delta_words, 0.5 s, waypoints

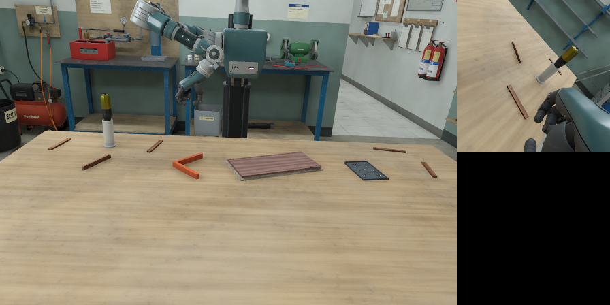R -142 365 1346, -1 100 0, -95 -1 -31, 14, tips 17 26 106, 17 67 107, 6 43 74, -10 40 66, -21 39 59. Base. Camera 527, 2 38 92, 100 -4 0

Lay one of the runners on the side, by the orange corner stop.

R left 130 down 136 near 51 cw 29 tipleft 1 open 1t499500500i500500500m500500500r500500499l500500501
